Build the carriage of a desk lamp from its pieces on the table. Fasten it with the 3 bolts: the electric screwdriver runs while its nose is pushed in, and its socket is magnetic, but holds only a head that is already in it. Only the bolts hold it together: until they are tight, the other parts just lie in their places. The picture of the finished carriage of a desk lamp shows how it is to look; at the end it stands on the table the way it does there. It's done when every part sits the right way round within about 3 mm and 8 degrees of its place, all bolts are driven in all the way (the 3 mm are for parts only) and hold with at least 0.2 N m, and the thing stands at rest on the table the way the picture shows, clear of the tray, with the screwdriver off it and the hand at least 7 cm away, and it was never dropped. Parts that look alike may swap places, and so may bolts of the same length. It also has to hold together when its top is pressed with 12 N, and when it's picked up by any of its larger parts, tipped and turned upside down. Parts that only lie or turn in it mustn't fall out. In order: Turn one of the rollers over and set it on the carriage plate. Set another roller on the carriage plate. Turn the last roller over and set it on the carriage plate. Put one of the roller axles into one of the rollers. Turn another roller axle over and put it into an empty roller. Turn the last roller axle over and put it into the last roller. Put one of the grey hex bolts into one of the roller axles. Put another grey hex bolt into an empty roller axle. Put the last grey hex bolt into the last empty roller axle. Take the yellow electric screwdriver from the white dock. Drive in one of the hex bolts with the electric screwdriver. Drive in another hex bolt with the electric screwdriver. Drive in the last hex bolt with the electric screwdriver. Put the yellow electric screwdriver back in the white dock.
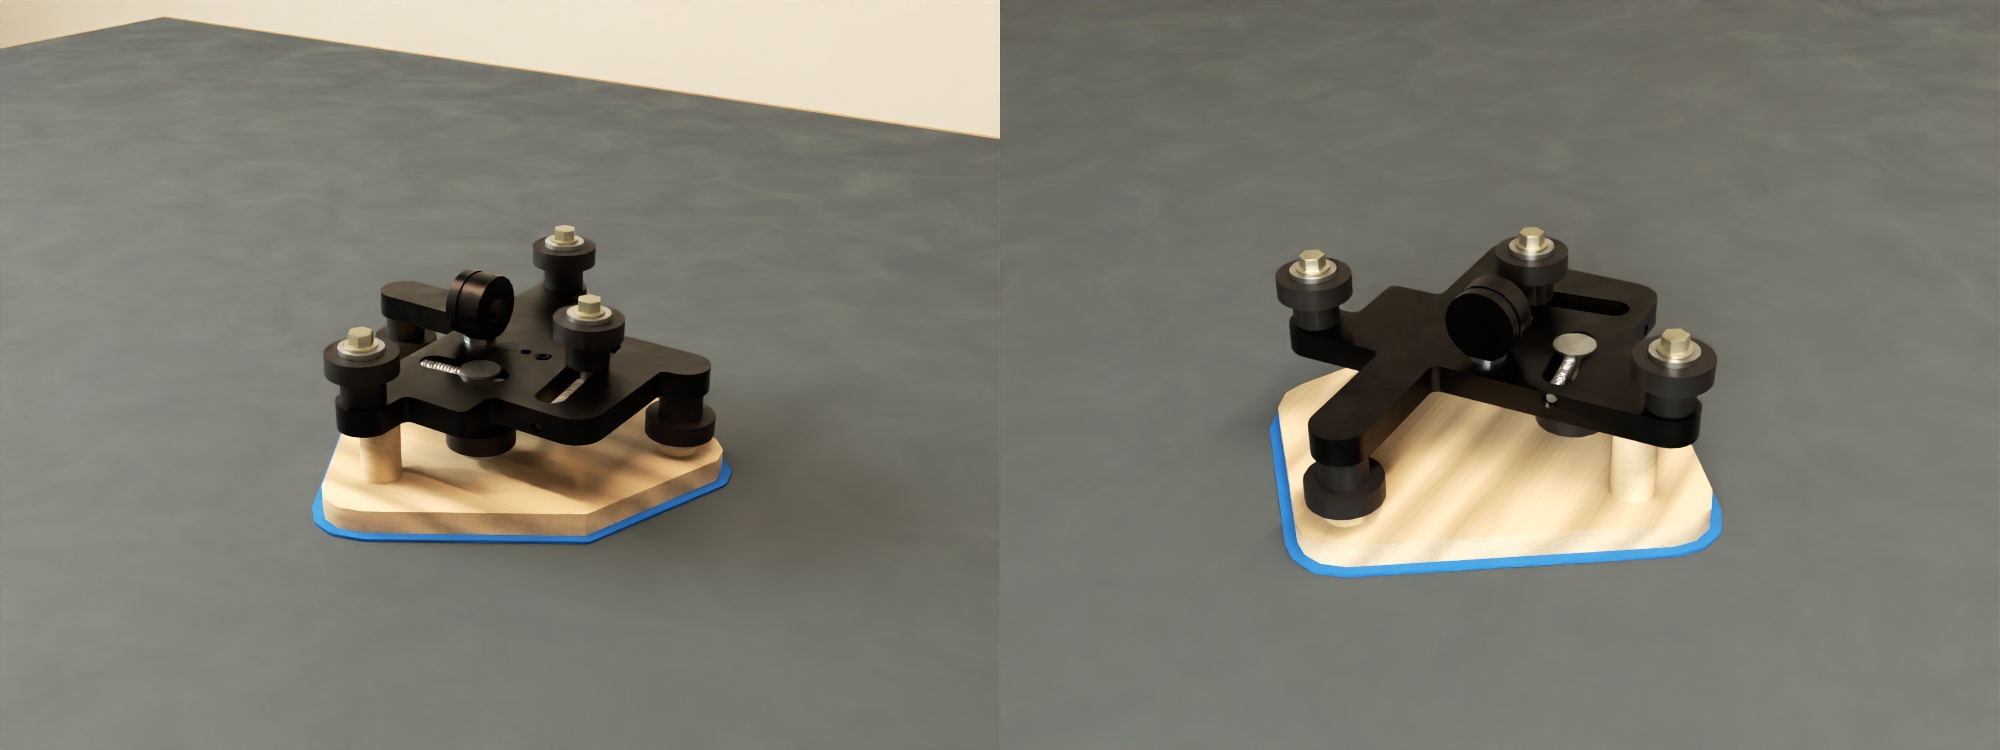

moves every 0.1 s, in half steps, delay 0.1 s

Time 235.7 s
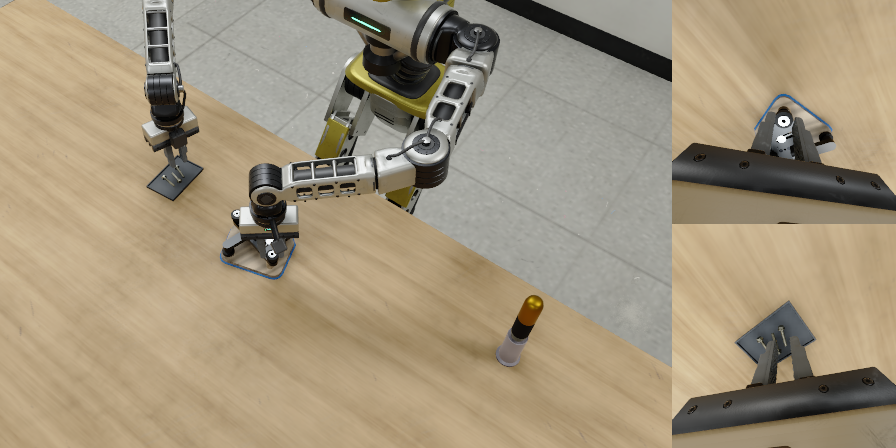C553 R417796518499600500581501558019e415710584 L475786449500600500400500494025e547725460

R493524509 L500458500
R495520504 L499464498
R498518501 L500478500
R500514500 L500488500
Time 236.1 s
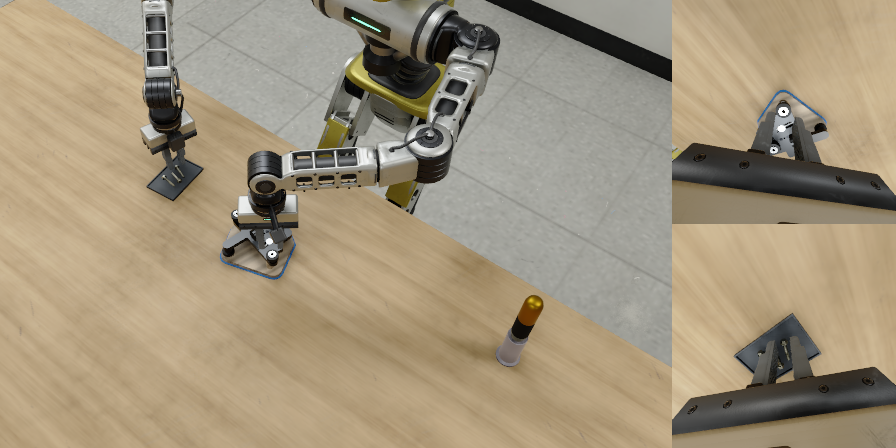C553 R415801520499600500581501558019e414712584 L475778449500600500400500494025e547721460

R500508500
R500504500
hold
hold
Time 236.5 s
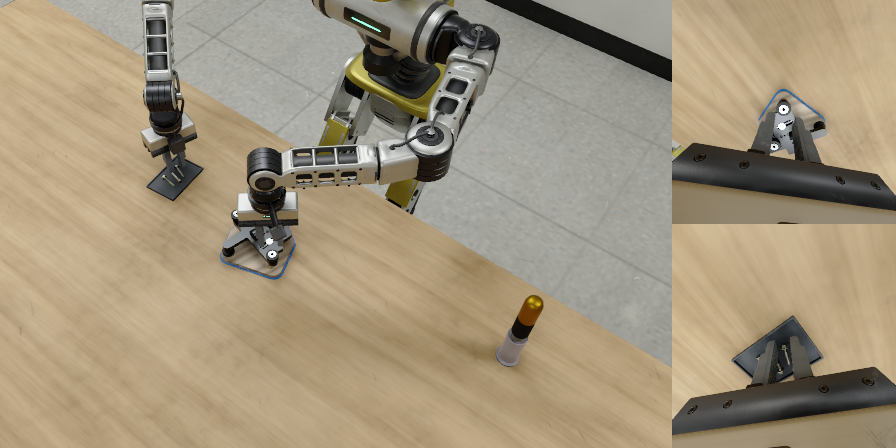C553 R415802520499600500581501558019e414713584 L475777449500600500400500494025e547721460

R500500500500500500490
hold
hold
hold
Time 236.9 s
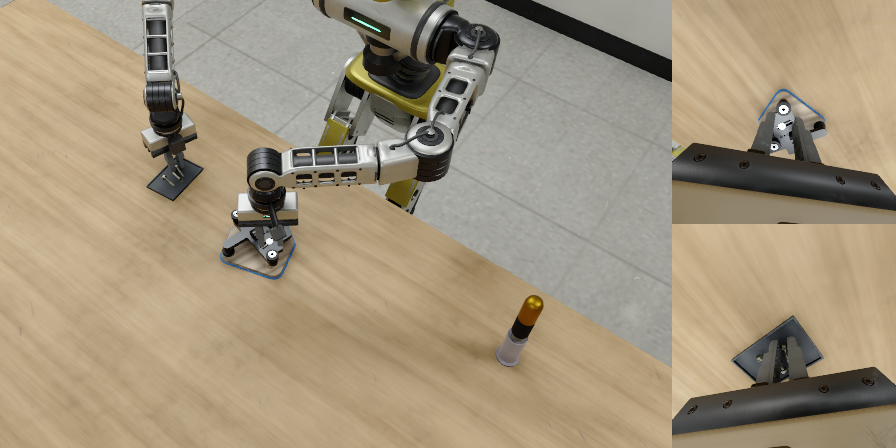C553 R415802520499600500581501558012e414713584 L475777449500600500400500494025e547721460

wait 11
R501500502
R501500504
R504500505
R507500506
